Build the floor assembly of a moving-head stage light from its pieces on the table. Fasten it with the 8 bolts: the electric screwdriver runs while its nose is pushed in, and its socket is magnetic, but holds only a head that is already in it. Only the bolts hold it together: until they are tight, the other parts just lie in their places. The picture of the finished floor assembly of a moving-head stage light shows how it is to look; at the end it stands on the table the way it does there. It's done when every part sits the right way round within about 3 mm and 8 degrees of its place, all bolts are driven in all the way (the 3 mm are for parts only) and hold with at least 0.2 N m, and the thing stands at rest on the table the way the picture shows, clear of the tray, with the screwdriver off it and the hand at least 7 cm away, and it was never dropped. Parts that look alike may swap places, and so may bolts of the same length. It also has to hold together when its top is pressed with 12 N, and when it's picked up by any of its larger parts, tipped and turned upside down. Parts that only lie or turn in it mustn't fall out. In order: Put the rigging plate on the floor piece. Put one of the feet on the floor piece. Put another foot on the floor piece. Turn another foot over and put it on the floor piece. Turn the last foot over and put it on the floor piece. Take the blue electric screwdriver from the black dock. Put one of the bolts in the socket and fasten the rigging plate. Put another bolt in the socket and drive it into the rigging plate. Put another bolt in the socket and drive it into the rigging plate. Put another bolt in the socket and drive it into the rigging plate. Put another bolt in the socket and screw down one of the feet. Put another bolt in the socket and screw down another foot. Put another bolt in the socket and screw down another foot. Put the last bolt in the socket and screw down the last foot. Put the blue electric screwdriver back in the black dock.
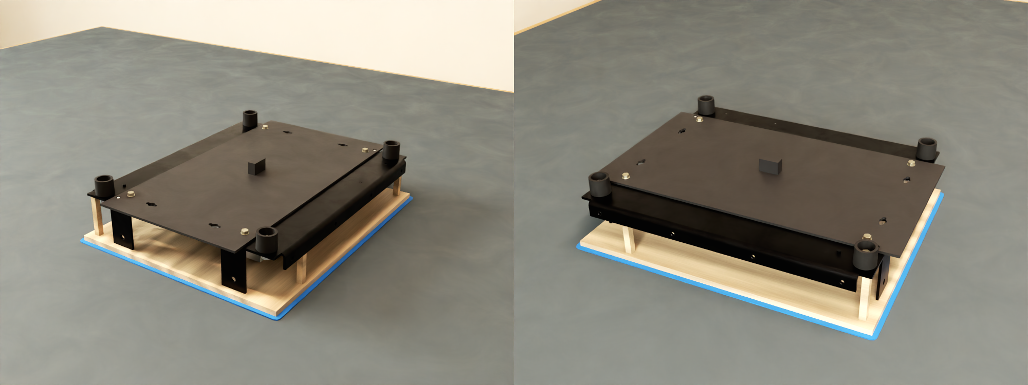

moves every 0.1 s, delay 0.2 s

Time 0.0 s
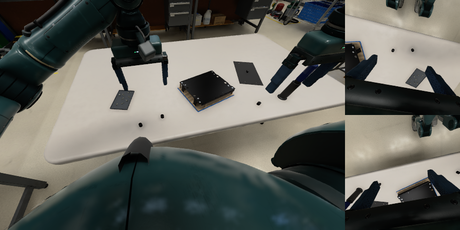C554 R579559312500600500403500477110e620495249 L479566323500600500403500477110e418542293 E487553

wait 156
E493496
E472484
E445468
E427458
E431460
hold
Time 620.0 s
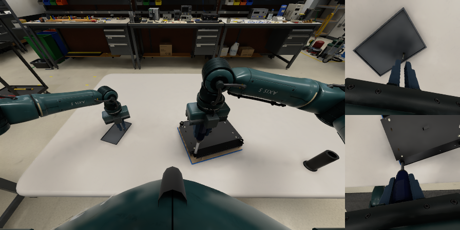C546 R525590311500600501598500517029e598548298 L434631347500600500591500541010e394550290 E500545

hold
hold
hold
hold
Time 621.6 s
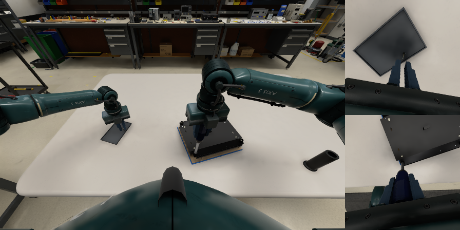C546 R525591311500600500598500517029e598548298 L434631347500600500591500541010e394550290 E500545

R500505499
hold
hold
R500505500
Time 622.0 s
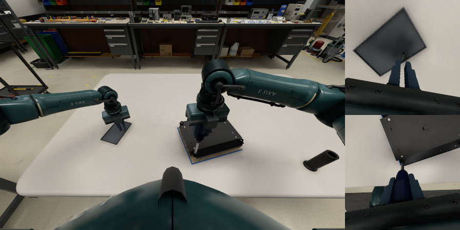C546 R525591311500600501598500517029e598548298 L434631347500600500591500541010e394550290 E500545

hold
hold
R500505499
hold
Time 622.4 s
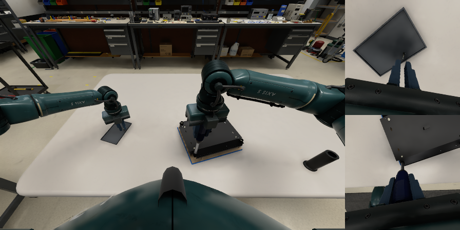C546 R525592311500600500598500517029e598549298 L434631347500600500591500541010e394551290 E500545

hold
R501505500
R501506500
hold
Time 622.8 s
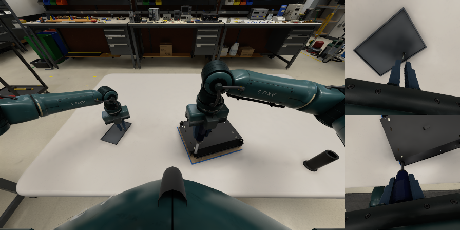C546 R525592311500600501598500517029e598549298 L434631347500600500591500541010e394550290 E500545

hold
hold
hold
hold
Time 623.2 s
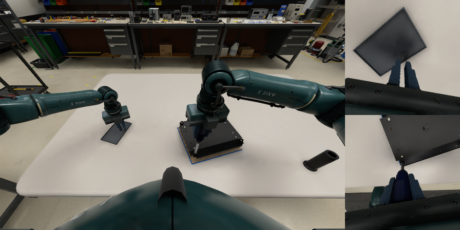C546 R525592311500600500598500517029e598549298 L435631347500600500591500541010e394551290 E500545

hold
hold
hold
hold
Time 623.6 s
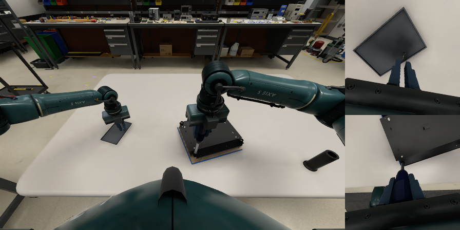C546 R525592311500600500598500517029e598549298 L435631347500600500591500541010e394551290 E500545

hold
hold
R500506499
hold
hold
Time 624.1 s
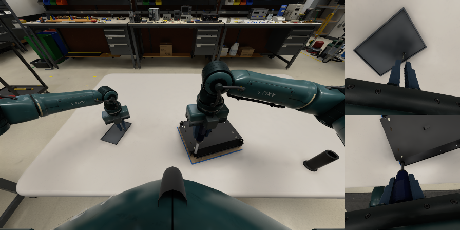C546 R525592311500600500598500518029e598549298 L435631347500600500591500541010e394550290 E500545

hold
hold
hold
hold
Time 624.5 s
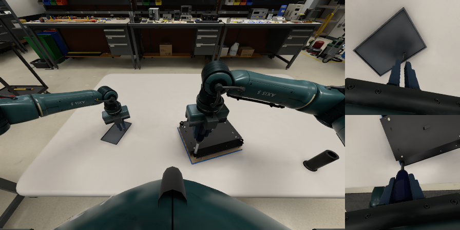C546 R525592311500600501598500517029e598549298 L434631347500600500591500541010e394551290 E500545

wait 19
L500500501500500500505
L499502502500499500500
L499503503500497500500
L498504504500496500500
L498504505500496500505
L498504505500496500505
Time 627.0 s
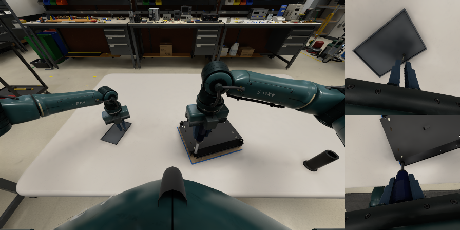C546 R525592311500600501598500517029e598549298 L434632348500600500590500544010e394551290 E500545

L498504505500496500497
L498504504500496500500
L498504504500496500500
L498503504500496500500
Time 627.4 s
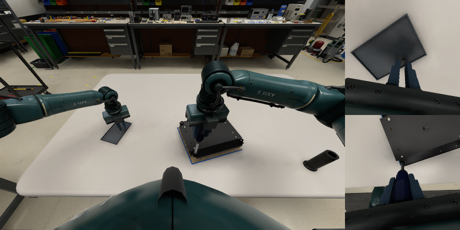C546 R525592311500600501598500517029e598549298 L433634350500600500587500549012e395552291 E500545

L498503504500496500500
L498504505500496500500
L498505504500497500500
L499505502
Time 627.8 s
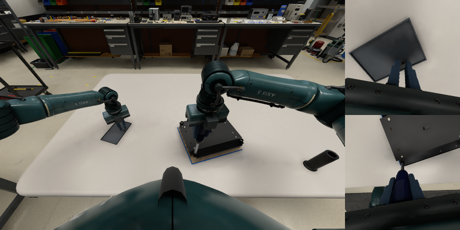C546 R525592311500600501598500517029e598549298 L432635352500600500584500554012e396553292 E500545

L500505501
L500505501
L500504500
L500504500
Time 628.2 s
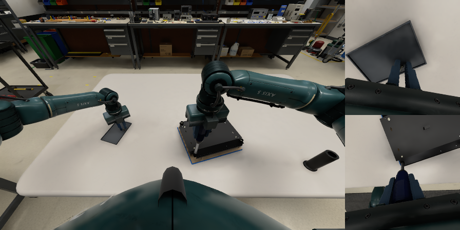C546 R525592311500600501598500517029e598549298 L432637353500600500583500556012e397554292 E500545

L500504500
L500500500
hold
hold
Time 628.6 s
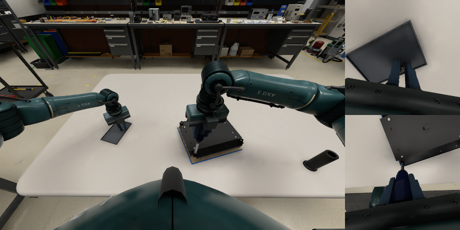C546 R525592311500600501598500517029e598549299 L432638353500600500583500556012e397554293 E500545

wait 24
L500501501500500500497
L501501501500500500509
L501501500499500500497
hold
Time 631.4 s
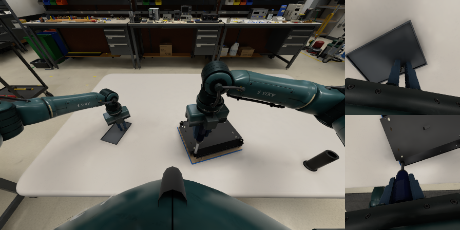C546 R525592311500600501598500517029e598549298 L432638353500600500583500556011e397554292 E500545

L500500501500500500500
hold
hold
L499497500
L498494501
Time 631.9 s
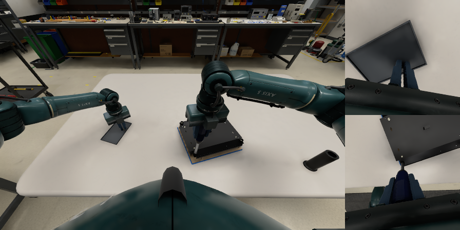C546 R525592311500600501598500517029e598549298 L432638353500600499583500556007e398554293 E500545

L497494503
L495496504
L493499505
L493502504
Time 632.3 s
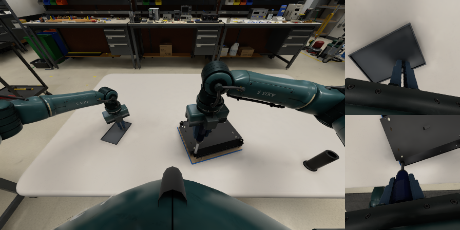C546 R525592311500600501598500517029e598549298 L431635353500600499583500556007e397554292 E500545

L495505503
L497506502
L499505501
L500504501500500500503
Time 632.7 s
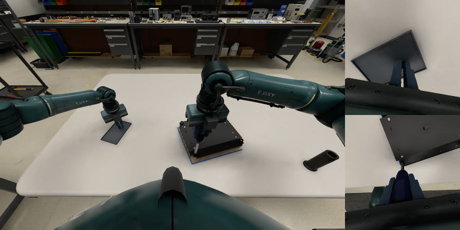C546 R525592311500600501598500517029e598549298 L428636355500600499583500556007e397554292 E500545

hold
L500501500
L502500496
L505499493
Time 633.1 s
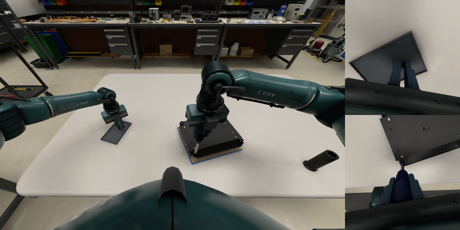C546 R525592311500600501598500517029e598549298 L428638355500600499583500556009e398555293 E500545

L507499491
L506500491
L503501494
L501502498
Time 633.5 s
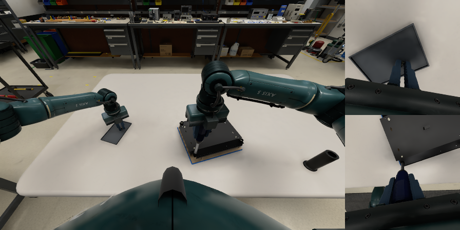C546 R525592311500600501598500517029e598549298 L430637352500600500583500556009e396554292 E500545

L501502500
hold
hold
L500501501500500500497
hold
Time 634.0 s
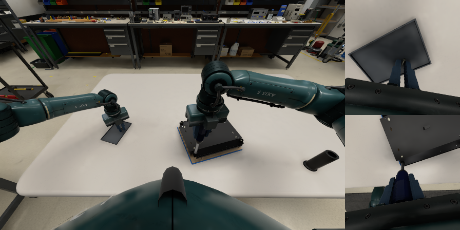C546 R525592311500600501598500517029e598549298 L431638351500600500583500556009e396554291 E500545

hold
L500501500500500500497
hold
hold
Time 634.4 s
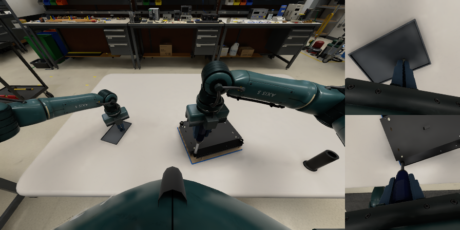C546 R525592311500600501598500517029e598549298 L431638351500600500583500556002e396554291 E500545

L501499500
L501495500
L500490501500500500509
L499485501
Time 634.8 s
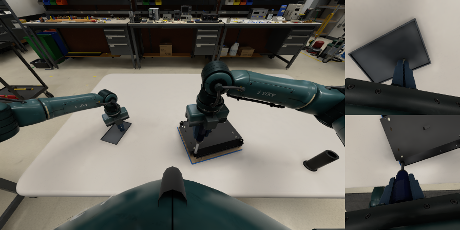C546 R525592311500600501598500517029e598549298 L431637351500600500583500556001e396554291 E500545

L499485501
hold
L500499500
hold
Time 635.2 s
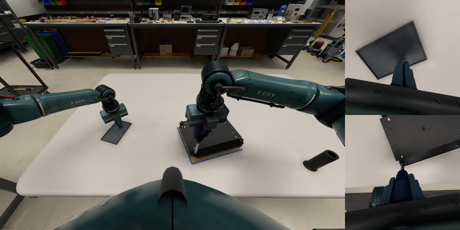C546 R525592311500600501598500517029e598549298 L431631351500600500583500556002e394552291 E500545

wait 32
R500505500 L501499500499502499500
R500504500 L503498500499505496500
R501502500 L507496499499511492500
R501498499 L510493498500518488500
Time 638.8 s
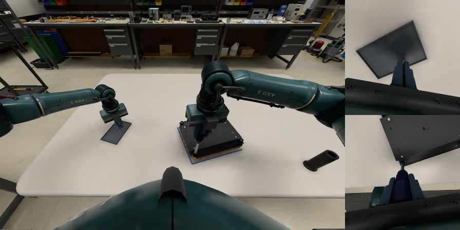C546 R525592311500600501598500517029e598549298 L431631351501600499584500555002e394551290 E500545

R500494499 L514491497501524484500
R500489500 L517490495502528481500
R497481502 L520491494504530479500
R492476505e491479506 L522492494507531478500
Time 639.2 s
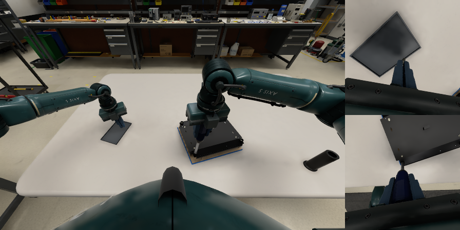C546 R525591311499600501598500517029e598548298 L435628350517599497593485533002e392553288 E500545

R484475510e484473510 L522494495510530477500
R477475516 L522494495512529477500
R470479520e469478513 L522495494514528477500
R465483524e464476512 L523494494516526476500
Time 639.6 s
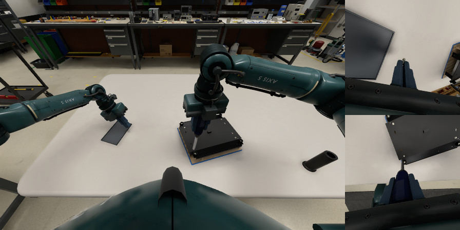C546 R522583313500600500598500517029e594542301 L444626347545589492588454488002e390558285 E500545

R462486527 L522493494518524475500
R461489527 L522493495519523475500
R461494527 L522495495521521475500
R461498528 L522495494523519475500
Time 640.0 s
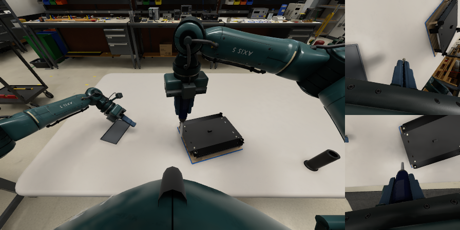C546 R507573323500600499598500517029e579531306 L453621345570571489555437446002e390565283 E500545

R464501525 L521494494525516475500
R468504522 L521494494526515474500
R477505517 L520495495526512475500
R485506512 L521495495526509476500e518520499
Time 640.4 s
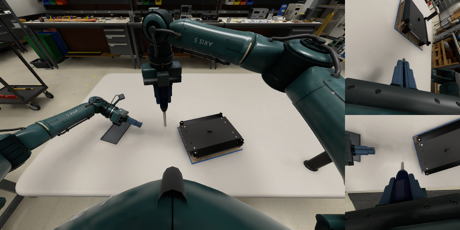C546 R491572334500600499598500518029e560530309 L463619343588545486513448415002e394575281 E500545

R492505507 L521495494524507478500
R497502502500500500500 L520496495520505482500
L519498495514502487500
L519498495508501492500
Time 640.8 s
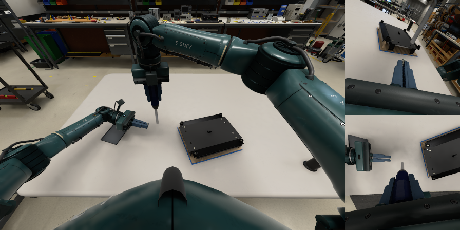C546 R483575339500600500598500517029e551531308 L471618341597518484487484402002e402584280 E500545

L517499495
L515500497501500499500
L512501497
L509500498
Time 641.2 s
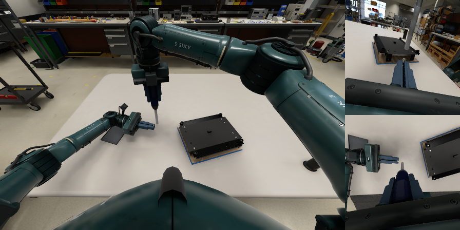C546 R483575339500600500598500517029e550531308 L479617339598507484484499401002e406589280 E500545

L504500499
hold
hold
L500500500
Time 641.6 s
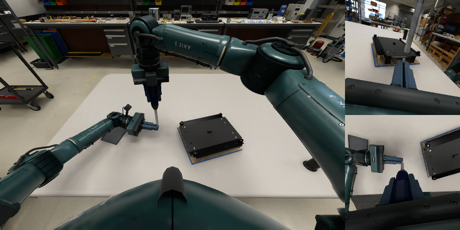C546 R483575339500600500598500517029e550531308 L483617339598507484484500401002e407590280 E500545

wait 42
R500502500
R500506501
R500509501
R500509501
R500506501
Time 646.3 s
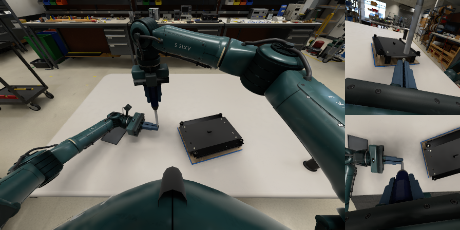C546 R483577340500600499598500517029e550532309 L483617339598507484484500401002e407590280 E500545

R500503502
R499501501
R498500500
R498500498
